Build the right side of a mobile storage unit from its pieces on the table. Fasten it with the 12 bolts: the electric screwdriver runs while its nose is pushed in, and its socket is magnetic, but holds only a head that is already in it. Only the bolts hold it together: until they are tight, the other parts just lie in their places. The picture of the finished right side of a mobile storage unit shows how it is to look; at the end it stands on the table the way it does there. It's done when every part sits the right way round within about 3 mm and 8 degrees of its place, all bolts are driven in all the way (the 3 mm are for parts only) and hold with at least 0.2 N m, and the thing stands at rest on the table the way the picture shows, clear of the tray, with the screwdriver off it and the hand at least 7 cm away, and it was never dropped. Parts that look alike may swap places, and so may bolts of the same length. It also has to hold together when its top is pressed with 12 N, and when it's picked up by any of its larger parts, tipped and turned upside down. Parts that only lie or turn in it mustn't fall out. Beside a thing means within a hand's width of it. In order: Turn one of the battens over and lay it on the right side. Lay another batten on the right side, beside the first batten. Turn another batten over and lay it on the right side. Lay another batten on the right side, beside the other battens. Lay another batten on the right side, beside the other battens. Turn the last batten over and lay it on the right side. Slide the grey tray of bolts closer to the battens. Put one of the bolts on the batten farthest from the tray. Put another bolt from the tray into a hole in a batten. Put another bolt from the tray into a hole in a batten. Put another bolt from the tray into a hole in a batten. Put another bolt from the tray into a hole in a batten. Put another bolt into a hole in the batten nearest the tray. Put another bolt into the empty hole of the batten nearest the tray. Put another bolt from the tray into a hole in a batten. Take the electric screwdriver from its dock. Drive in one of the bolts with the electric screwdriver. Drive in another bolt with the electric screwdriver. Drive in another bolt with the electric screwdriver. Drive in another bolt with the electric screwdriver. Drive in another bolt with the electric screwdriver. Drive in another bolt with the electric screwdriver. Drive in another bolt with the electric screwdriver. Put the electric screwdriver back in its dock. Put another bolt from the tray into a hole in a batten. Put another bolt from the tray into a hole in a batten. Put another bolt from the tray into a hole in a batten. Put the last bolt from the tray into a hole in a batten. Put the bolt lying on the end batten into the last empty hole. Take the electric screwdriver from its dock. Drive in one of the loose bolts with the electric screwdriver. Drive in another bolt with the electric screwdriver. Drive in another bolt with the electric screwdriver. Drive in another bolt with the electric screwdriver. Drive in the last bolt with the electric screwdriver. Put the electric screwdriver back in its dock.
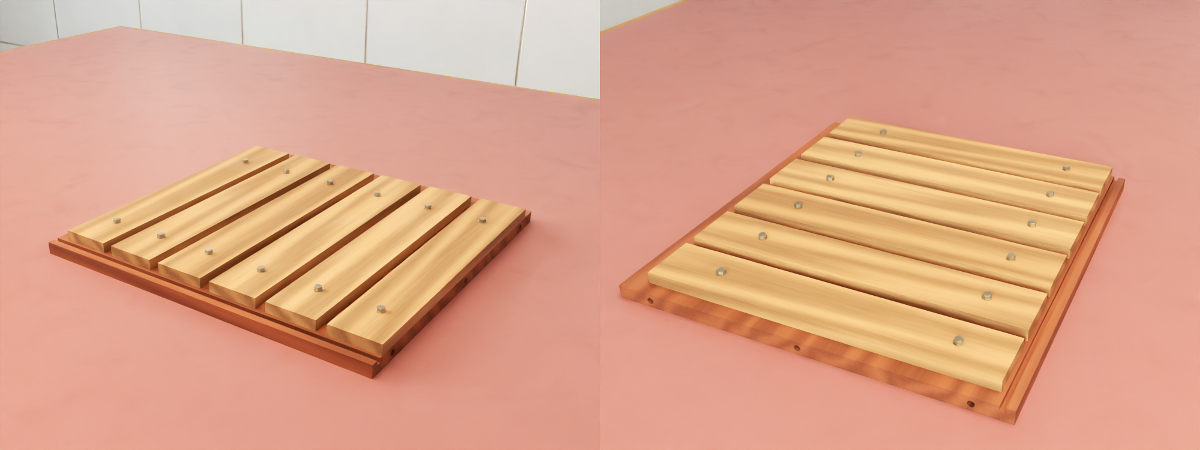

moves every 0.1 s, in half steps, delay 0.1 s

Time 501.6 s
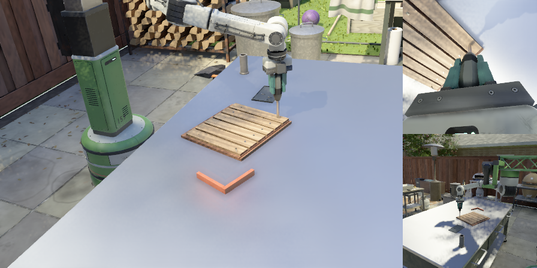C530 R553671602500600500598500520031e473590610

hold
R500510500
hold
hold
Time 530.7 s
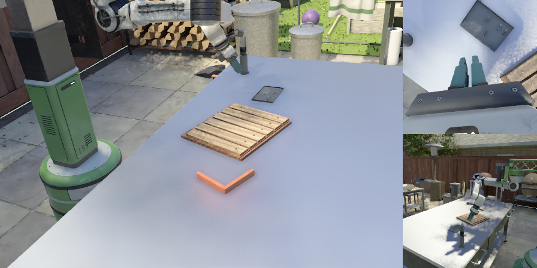C530 R524675673546588512527499404013e495589591

R554518500502552463500
R555520499497552463500
R553524498494552462500e523556589
R549526495491552464500e524534609
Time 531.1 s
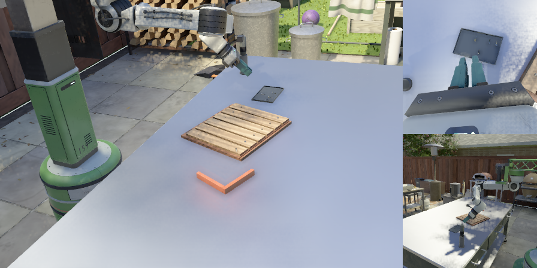C530 R535680673568573493490500401013e499602603

R546530494488548468500e520516624
R543532496487544471500e513514628
R532538497488536477500e502520611
R521542498489526483500e495526588
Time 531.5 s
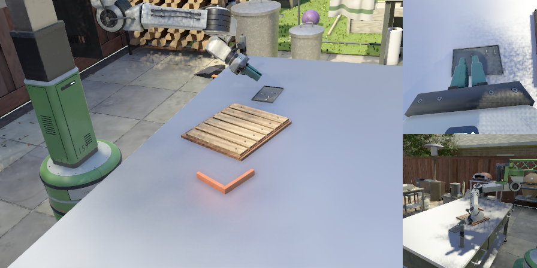C530 R545687673576554464457500410013e503607626

R512536496494514492500e494518559
R504528498
R500512500500502500500
hold
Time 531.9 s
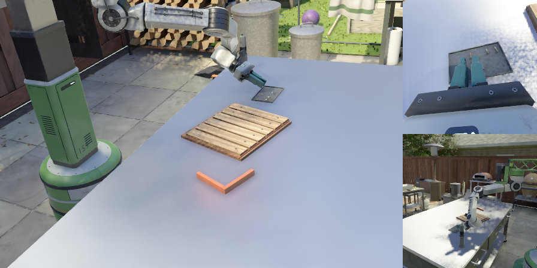C530 R549694672574546452446500416013e502611639

hold
hold
hold
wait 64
R503500496
